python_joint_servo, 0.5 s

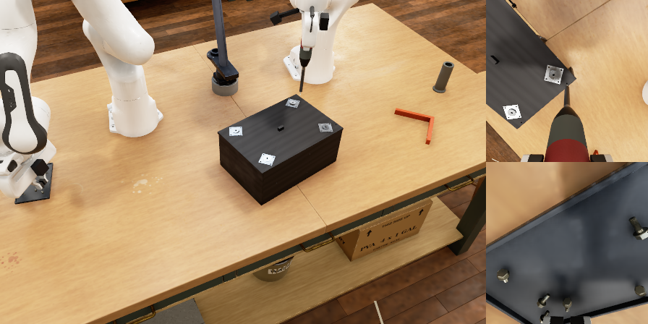R joints -66 18 4 151 39 20 30, 232 -695 25, 17 20 -97, -75 66 0, 5. L joints 12 -39 26 150 19 67 -95, 325 123 341, 0 -1 -100, -86 50 0, 35. Camera 1279 -528 998, -64 30 -71, 43 91 0
right.servo_j([-1.156, 0.322, 0.063, 2.639, 0.687, 0.358, 0.529])
right.gripper.move(0.005)
left.servo_j([0.211, -0.687, 0.459, 2.620, 0.328, 1.172, -1.650])
left.gripper.move(0.035)

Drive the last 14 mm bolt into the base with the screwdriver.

right.servo_j([-1.157, 0.335, 0.068, 2.632, 0.694, 0.351, 0.523])
right.gripper.move(0.008)
left.servo_j([0.210, -0.687, 0.458, 2.618, 0.327, 1.174, -1.650])
left.gripper.move(0.000)
